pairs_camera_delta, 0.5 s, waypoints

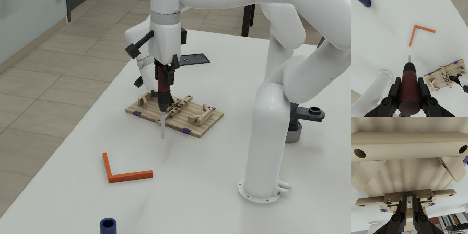R -31 -67 1753, 41 85 34, 51 -52 68, 11. L -30 -115 1288, -3 86 51, -50 -46 74, 34. Camera 896, 4 -86 -51

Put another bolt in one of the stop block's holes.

R: position x=+2 y=-14 z=-9 rotation rx=+0.1 ry=+0.0 rz=+0.0 grip=+1 | L: position x=+0 y=-1 z=-1 grip=-34
